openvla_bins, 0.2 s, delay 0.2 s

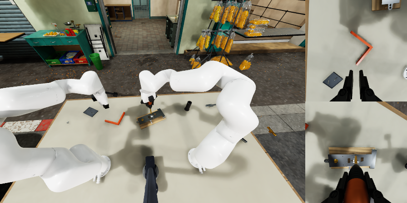R -23 13 793, 7 61 79, 89 -40 23, 36. L -355 28 777, 0 65 76, 36 71 -61, 13. Camera 805, 0 -65 -76

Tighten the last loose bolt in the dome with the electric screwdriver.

128 128 128 128 128 128 57 128 128 128 128 128 128 38
